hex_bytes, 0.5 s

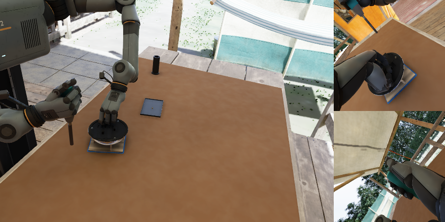R -219 395 703, 44 -32 84, 84 -17 -51, 0, tips 69 94 78, 24 36 85, 6 25 70, -12 22 62. L -171 653 867, -6 100 -6, 19 7 98, 0, tips 17 -38 108, 24 -53 109, 6 -44 66, -13 -42 59. Base. Camera 1478, 6 55 83, 99 -10 0

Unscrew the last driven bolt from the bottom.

800800800800800800FFF80080080080080080080080080080080080080780880D82B7CD473FED800800800800800800800800800800800800800800800
